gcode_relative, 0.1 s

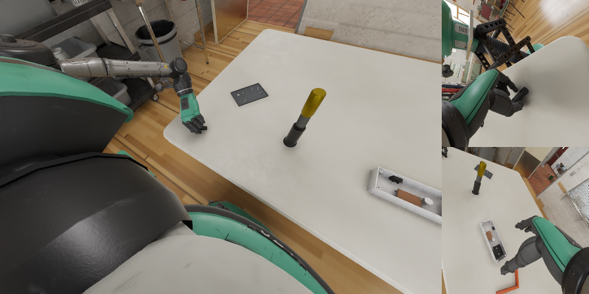R 404 -408 317, 0 0 -100, 76 65 0, 96, tips 15 -12 123, 21 102 125, 4 106 125, -13 106 121, -28 104 102. L 343 354 16, 18 -32 -93, 87 50 0, 13, tips 15 -27 124, 15 -67 126, 6 -43 74, -10 -41 66, -21 -39 59. Base. Head 35 54. Camera 121 42 494, 35 34 -87, 57 -82 -9

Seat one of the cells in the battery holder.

T2 G91 G1 X0.0 Y0.0 Z0.0 A0.0 B0.0 C0.0 S12.5
